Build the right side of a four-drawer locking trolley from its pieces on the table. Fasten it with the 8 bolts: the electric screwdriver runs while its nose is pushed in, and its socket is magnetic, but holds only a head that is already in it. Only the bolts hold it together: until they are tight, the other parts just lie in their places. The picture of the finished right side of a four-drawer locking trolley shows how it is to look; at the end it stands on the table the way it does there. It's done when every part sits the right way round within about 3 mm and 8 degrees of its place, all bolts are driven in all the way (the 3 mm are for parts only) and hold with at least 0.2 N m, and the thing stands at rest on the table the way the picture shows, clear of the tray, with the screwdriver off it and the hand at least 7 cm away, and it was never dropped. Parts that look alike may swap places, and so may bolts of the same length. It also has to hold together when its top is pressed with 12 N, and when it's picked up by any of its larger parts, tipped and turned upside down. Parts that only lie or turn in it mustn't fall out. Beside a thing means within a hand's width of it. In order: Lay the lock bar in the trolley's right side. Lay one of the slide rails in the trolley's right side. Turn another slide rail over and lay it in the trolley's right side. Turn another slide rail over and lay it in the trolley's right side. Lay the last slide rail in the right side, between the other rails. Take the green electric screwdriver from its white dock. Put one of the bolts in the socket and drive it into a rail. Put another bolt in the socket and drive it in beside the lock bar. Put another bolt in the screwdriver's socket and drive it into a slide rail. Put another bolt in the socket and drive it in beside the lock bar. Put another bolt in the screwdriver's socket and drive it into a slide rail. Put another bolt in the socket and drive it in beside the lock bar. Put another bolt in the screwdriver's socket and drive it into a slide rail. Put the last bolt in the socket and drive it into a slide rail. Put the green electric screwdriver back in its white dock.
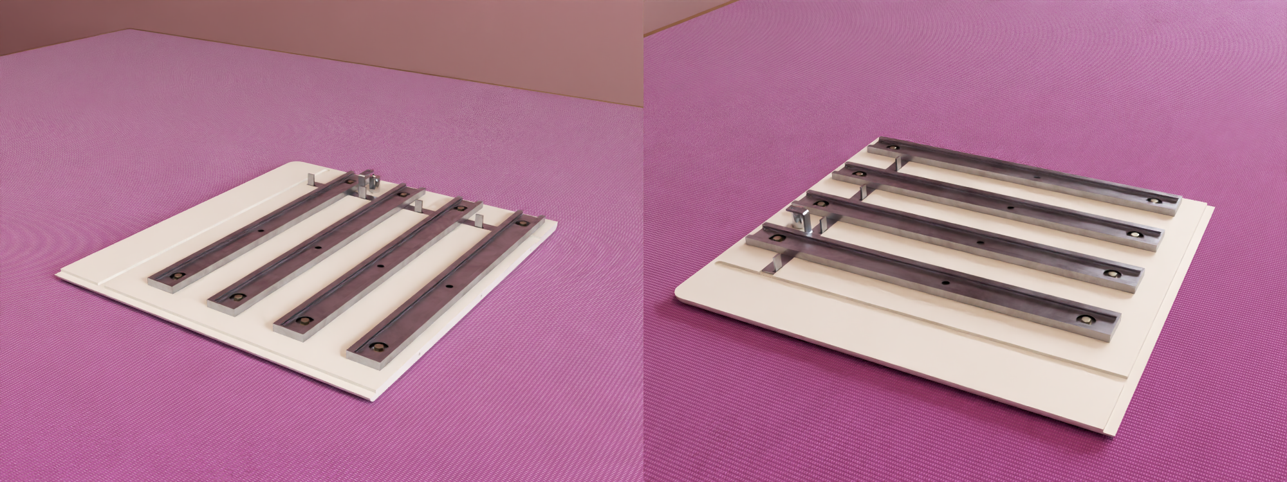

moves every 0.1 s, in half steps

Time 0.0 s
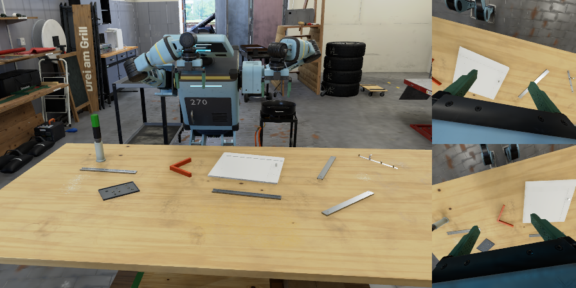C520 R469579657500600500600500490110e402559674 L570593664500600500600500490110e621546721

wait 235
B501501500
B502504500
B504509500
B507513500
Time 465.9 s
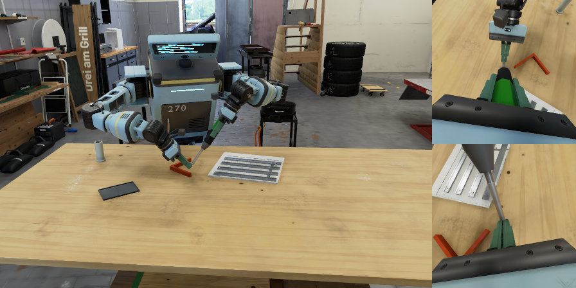C520 R470648586563577511516500401001e366598614 L493614590443582491495508600033e569585656

hold
hold
hold
hold
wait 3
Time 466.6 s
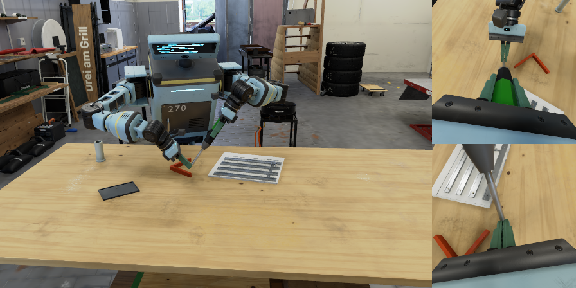C520 R471648586563577511516500401001e366598614 L493614590443582491495508600033e570586656

hold
hold
hold
hold
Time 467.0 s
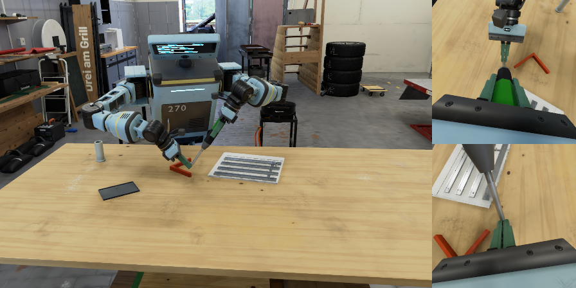C520 R471648586563577511516500401001e366598614 L493614590443582491495508600033e570586656

hold
hold
hold
hold
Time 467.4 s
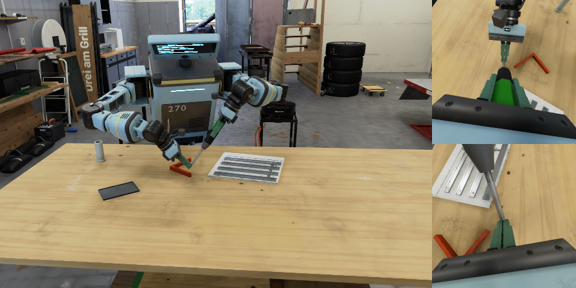C520 R471648586563577511516500401001e366598614 L493614590443582491495508600033e569586656

hold
hold
L501496503
hold
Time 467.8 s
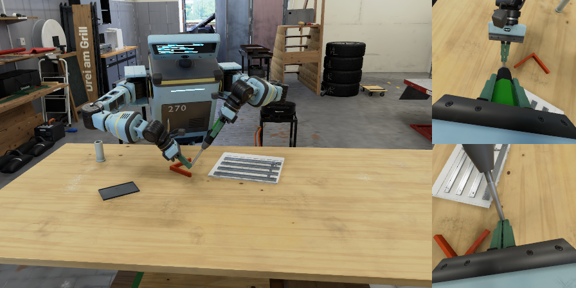C520 R470648586563577511516500401001e366598614 L493614590443582491495508600033e570586656

hold
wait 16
L500498500
hold
hold
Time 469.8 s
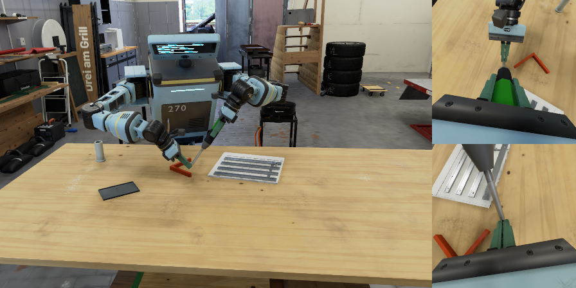C520 R470648586563577511516500401001e366598614 L493614590443582491495508600033e570586656

hold
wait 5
R500502500500500500515
R500502500500500500513
hold
